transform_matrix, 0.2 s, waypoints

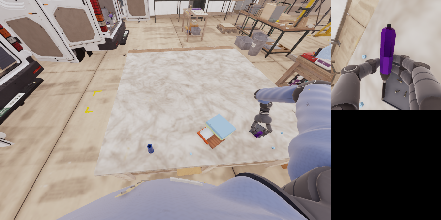R 520 -869 55, -56 -4 -83, 70 52 -50, 23, tips 0 -23 176, 15 23 178, -15 23 177. Base. Head -4 51. Camera 133 -16 945, 62 -4 -78, -7 -100 -1
matrix: -0.447 0.698 -0.559 0.520 0.855 0.517 -0.039 -0.869 0.261 -0.495 -0.828 0.055; gripper: 0.023; thumb: 0.000 -0.023 0.176; index: 0.015 0.023 0.178; middle: -0.015 0.023 0.177
base: 0.000 0.000 0.000
head: -0.066 0.896

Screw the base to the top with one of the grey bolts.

matrix: -0.456 0.699 -0.551 0.519 0.851 0.524 -0.039 -0.870 0.262 -0.487 -0.833 0.055; gripper: 0.008; thumb: 0.000 0.005 0.164; index: 0.015 0.000 0.169; middle: -0.015 0.001 0.168
